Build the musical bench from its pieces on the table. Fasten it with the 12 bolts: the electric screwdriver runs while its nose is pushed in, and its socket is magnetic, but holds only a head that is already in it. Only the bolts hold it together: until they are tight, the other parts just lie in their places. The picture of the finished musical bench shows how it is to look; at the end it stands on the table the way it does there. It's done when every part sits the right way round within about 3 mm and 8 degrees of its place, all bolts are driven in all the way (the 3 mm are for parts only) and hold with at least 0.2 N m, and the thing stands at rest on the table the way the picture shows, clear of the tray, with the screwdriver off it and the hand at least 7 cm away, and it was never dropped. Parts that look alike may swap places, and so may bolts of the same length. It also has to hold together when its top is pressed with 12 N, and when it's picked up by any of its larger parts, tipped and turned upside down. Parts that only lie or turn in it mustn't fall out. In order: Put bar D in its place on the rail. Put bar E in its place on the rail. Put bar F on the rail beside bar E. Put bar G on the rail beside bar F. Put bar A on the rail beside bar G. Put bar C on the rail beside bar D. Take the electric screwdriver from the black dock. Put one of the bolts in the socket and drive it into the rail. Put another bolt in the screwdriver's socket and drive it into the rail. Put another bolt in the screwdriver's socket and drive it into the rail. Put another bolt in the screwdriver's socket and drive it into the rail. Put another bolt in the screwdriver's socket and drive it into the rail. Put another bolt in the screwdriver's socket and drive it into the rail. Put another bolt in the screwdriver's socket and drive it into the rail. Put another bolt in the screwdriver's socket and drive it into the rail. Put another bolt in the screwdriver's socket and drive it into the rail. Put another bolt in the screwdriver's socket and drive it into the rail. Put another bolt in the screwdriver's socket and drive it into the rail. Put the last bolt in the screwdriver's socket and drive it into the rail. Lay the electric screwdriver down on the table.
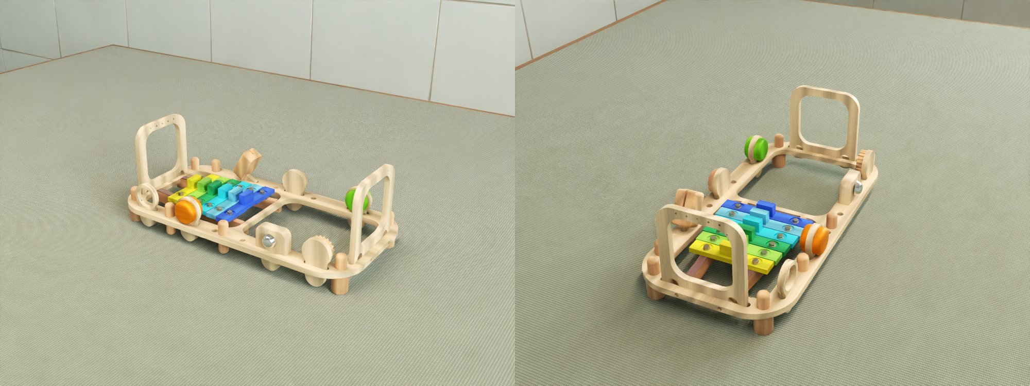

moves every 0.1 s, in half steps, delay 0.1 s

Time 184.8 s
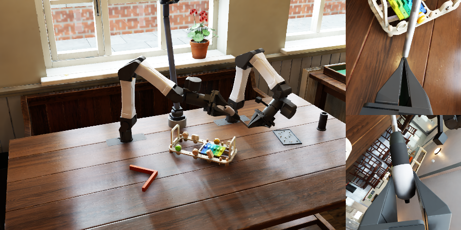C526 R567676637594511468530429564034 L589708648435573478457489590002

R511452511522516496500 L491488496485478477500
R515458510524516496500 L492490494479474485500
R516460512524516497500 L490490494475476490500
R518462512526516497500 L490490494475478490500
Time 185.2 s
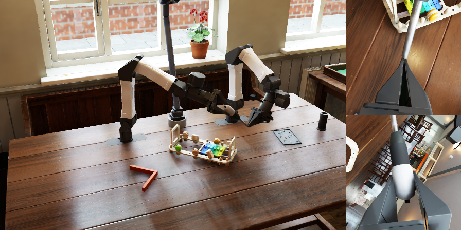C526 R567676636588523459543425550034 L589709648452580463444505583002

R518462512526516497500 L489490497475478492500
R518464512526516497500 L491490496473478493500
R518466514526518497500 L490492494473480493500
R520468513526518497500 L490490494473482493500
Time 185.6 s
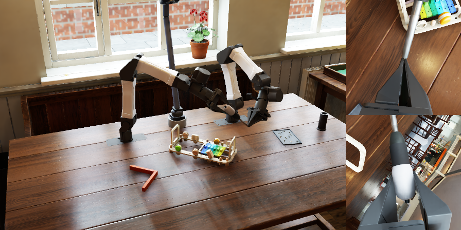C526 R567676636580536451554422532034 L589710648466578448434520573002

R518470512519512495500 L488484493478488496500
R517470508
R516464506504500486500 L488482495490500503500
R517456501501500483500 L489488499495502504500
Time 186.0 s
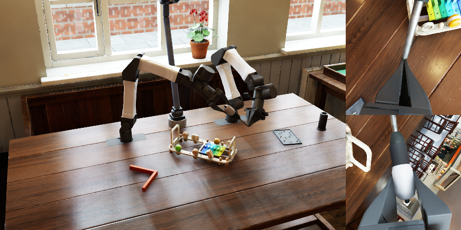C526 R567676636575542449559422522034 L590710647473576441430527566002

R516452500499502482500 L494498502497502503500
R516450500 L499508502499502504500
L499512504
L504514505
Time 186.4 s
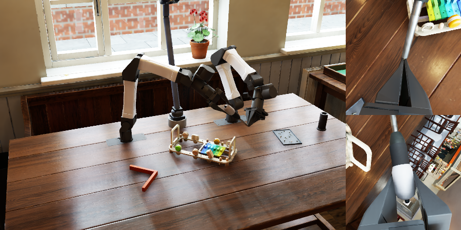C526 R567676636574542448559423522034 L590710648472575440430527566002

R518446499500502479500
hold
hold
hold
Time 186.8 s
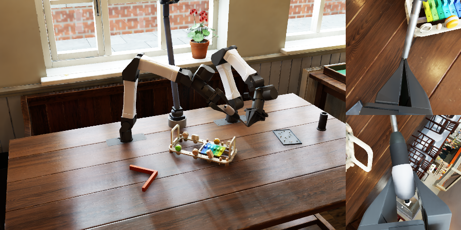C526 R567676636574543448560423522034 L590711648471574440430526566002

hold
hold
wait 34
L505510503503498497515
R516442498498502478500 L502506499502500499508
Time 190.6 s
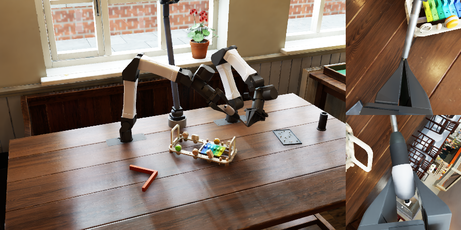C526 R567676636574543448560423522034 L590711648471574440430527566009

R512440499 L497500497500502500500
R512440497 L496498495
L499496496
L502492499
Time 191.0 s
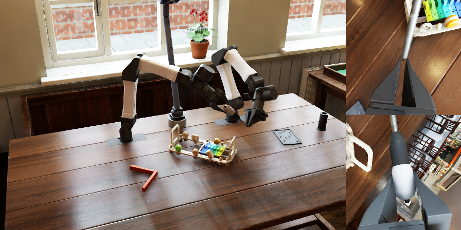C526 R567676636574543448560423522034 L589711648470574440431526567010

L505488505
R512440499 L508486512
L516484519498500499500
R508434492 L523484525500506494500
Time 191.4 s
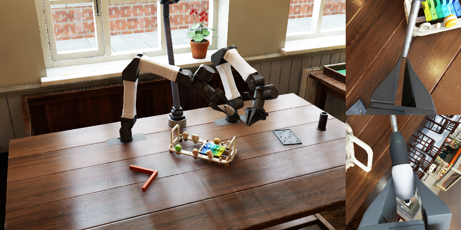C526 R567676636574543448559423522034 L590709649470574440430526567010

R503428487497500480500 L531488529503516487500
R498426486490494486500 L540496524506528476500
R492424479484488494500 L547506518507538467500
R487430475475480507500 L553512512510548460500
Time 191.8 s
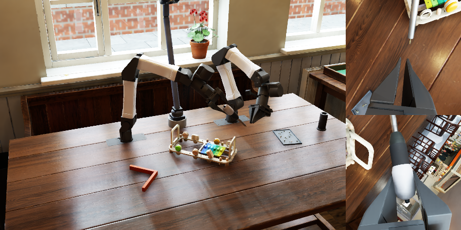C526 R565675634574544450562426527034 L596708654472579446444532576010

R482436472467470517500 L558516509511554457500
R478440473461462525500 L563518510513558457500
R476444473458458528500 L565520511513562457500
R474454472459454530500 L568522512514562461500
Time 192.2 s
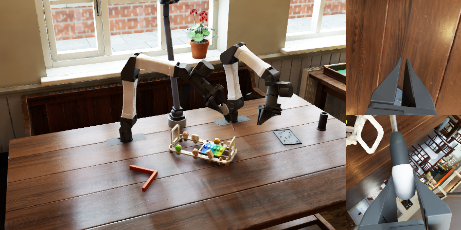C526 R558673630573553457568449553034 L606711656477589461482535592010

R470462473460452530500 L570524512513564465500
R467470472462450529500 L567526510516566469500
R470474473464452527500 L569526510517568470500
R473482476468456519500 L572526511518570474500
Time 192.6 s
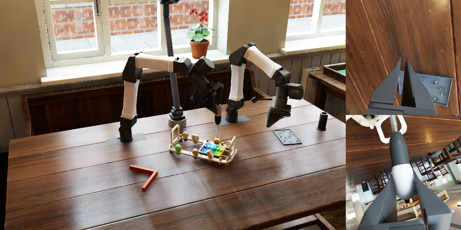C526 R551674626569564467557479580034 L617715658483596478525526593010

R478490479472464512500 L575524510519570478500
R488492480480476501500 L580524511519570480500
R501494481486486494500 L580526513520570484500
R504490484 L575526510519566486500
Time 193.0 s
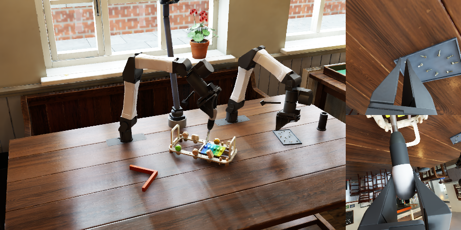C526 R546679624567569472544494590034 L631718661489599496563510577010

R507480490 L568528506518560491500
R510470491 L556532501514548492500
L543536498509534495500
L525534499505520496500
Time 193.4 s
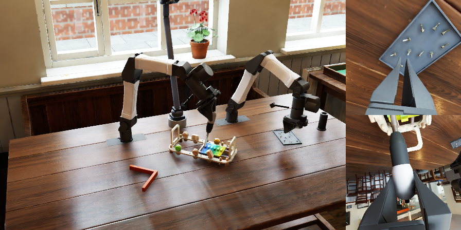C526 R545681623567569473543494590034 L641723662494600508584501555010

L511528501504510499500
L502518501
hold
hold
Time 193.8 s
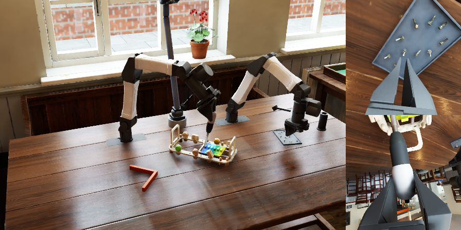C526 R545681623567569473543494590034 L642726662495599509586500551010

hold
hold
hold
hold
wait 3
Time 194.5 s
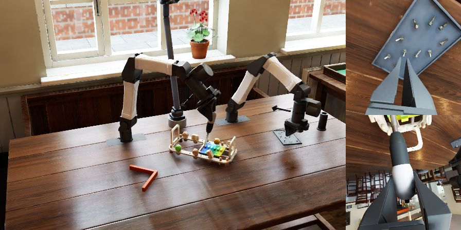C526 R545681623567569473543494590034 L642726662495599509586500551010

hold
hold
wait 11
R510466493
R510468491
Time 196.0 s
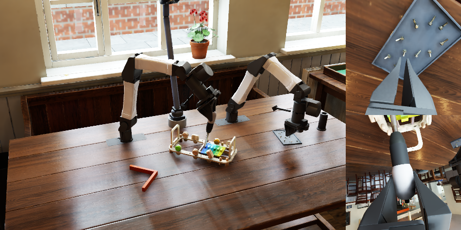C526 R545681623567569473543494590034 L642726662495599509586500551010

R507470488
R506472486492500488500
R506474486
R507472488
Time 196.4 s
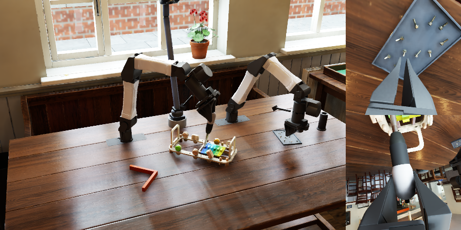C526 R544682622567569472543494590034 L642726662495599509586500551010

hold
hold
hold
hold
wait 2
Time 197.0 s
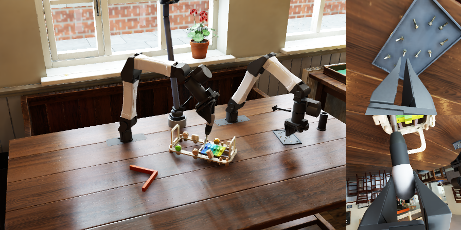C526 R544682622567569472543495590034 L642726662495599509586500551010

hold
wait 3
R512466492
R512468492
R512470492
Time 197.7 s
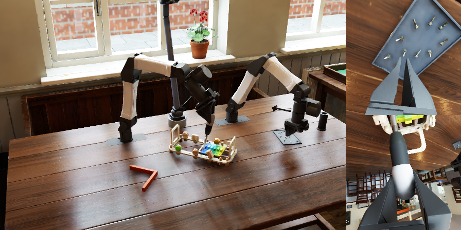C526 R544683622567569472543495590034 L642726662495599509586500551010

R512472492
R512472492
R512472490
R512470490
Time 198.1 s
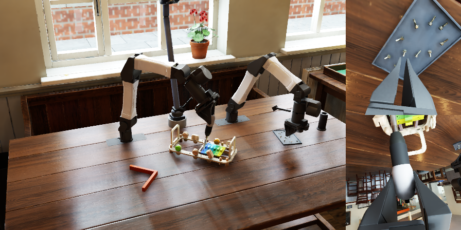C526 R544684622567569472543495590034 L642726662495599509586500551010

R512468492
R513466494
R514466492
hold
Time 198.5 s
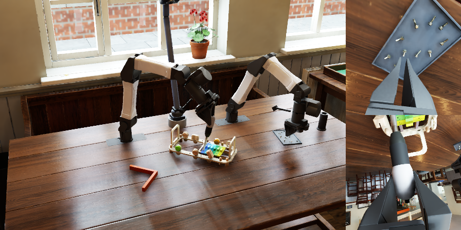C526 R544685622567569472543495590034 L642726662495599509586500551010

hold
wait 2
R513468494
hold
hold
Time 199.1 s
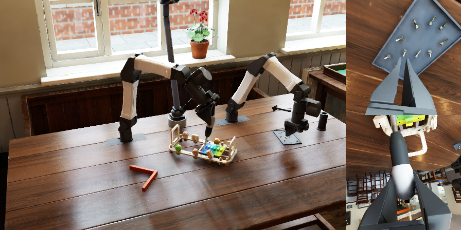C526 R544685622567569472543495590034 L642726662495599509586500551010

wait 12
R513464494492500486500
R507462496491500482500
R503462495490500480500
R502462499490498480500
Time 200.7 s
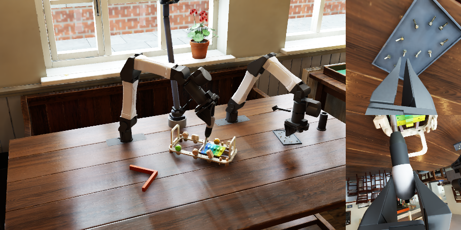C526 R543685622568568472543495590034 L642726662495599509586500551010

R504464499490500480500
R504466499490500480500
hold
hold
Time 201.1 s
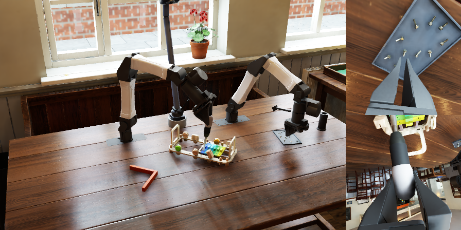C526 R542685623571565471542495590034 L642726662495599509586500551010

R512466492
R514466492
R514466492
R516466491
R518466491
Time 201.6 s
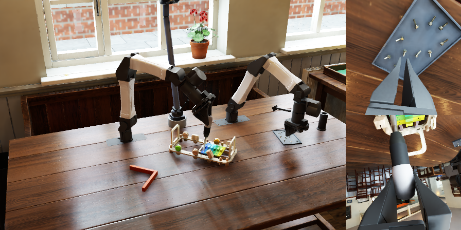C526 R542685623571564471543495590034 L642726662495599509586500551010

R516468489
R511470495
R504476499
R498482499492500486500
R492484500492500486500
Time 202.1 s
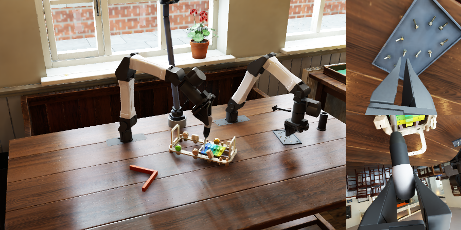C526 R541685623572563470542495590034 L642726662495599509586500551010

R490486503492500486500
R491488505494500485500
R487490504494500485500
R488490508492500486500
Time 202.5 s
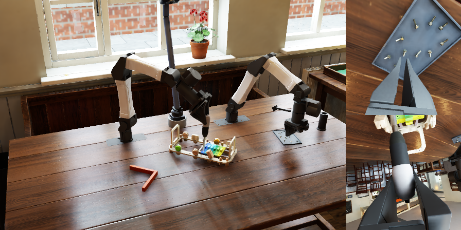C526 R539685624575558468542495590034 L642726662495599509586500551010

R488492508492500486500
R487492504494500487500
R490492503495500491500
hold
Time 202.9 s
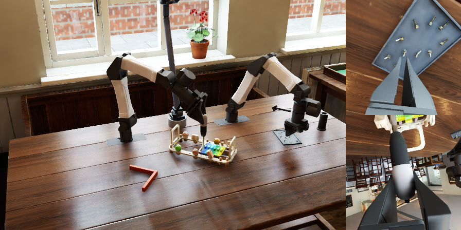C526 R536685625579552467542495591034 L642726662495599509586500551010

hold
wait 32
R500496500499500498500
R501508498504500507500 L499510502
R502524499509502516500 L499514502502498499500
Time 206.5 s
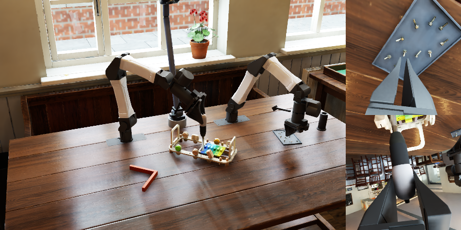C526 R536685625579552467542495591034 L642727663495599509586500551010

R492542502511502524500 L498520501
R475562507512502528500 L498522501502498499500
R460580513515500531500 L499522502
R447594519517500539500 L499518502
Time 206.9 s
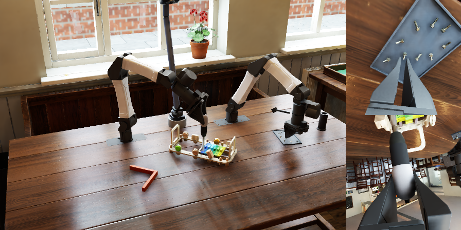C526 R537685625577555467542495590034 L642729663495599509585499552010

R438608523521500544500 L499514498
R429618528522502550500 L502510499
R427622529523502552500 L501508502
R425622529 L498506501
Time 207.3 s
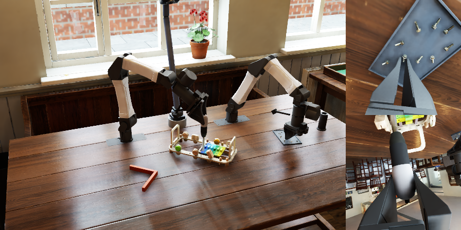C526 R537686625576556468542495591034 L642731663495599509585499552010

hold
R426622531 L500506500502498501497
hold
hold
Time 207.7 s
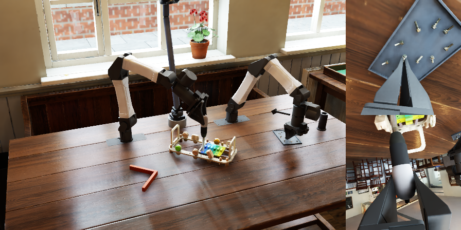C526 R537687625576556468542495591034 L642731663495599510585499553004

R425622527 L498508501500500500500
R425624529 L498508501500500500497
hold
hold
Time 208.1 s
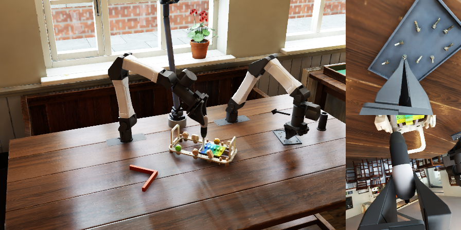C526 R537687625576556468542495591034 L642731662495599510585499552002

R423622530
hold
L498506501501500502507
R423622530
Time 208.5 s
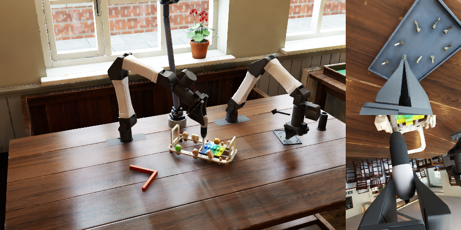C526 R537687625576556468542495590034 L642731663495599510585499553002

R423624530
hold
R426622531
hold
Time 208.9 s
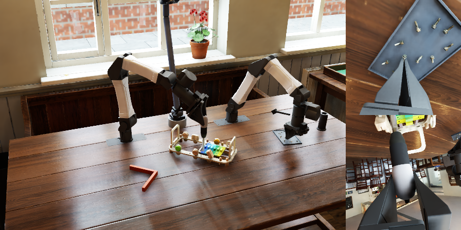C526 R537687625577556468542495591034 L642731663495599510585499553002

hold
hold
R425622529
hold
